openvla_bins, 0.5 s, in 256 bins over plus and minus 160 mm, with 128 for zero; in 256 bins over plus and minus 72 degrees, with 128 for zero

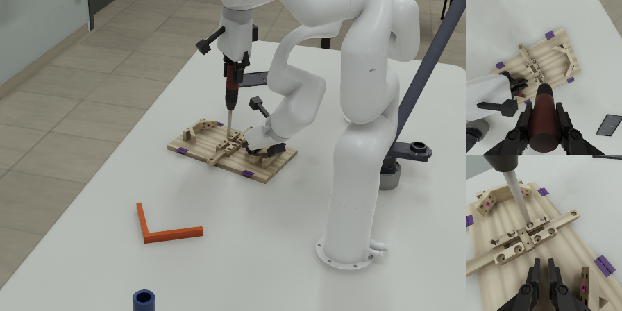R 57 -25 1718, -37 29 88, 87 -22 44, 11. L 1 -219 1665, -6 84 54, -50 -50 71, 34. Camera 896, 4 -86 -51

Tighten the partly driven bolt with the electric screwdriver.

128 128 128 128 128 128 32 130 128 128 128 128 128 0
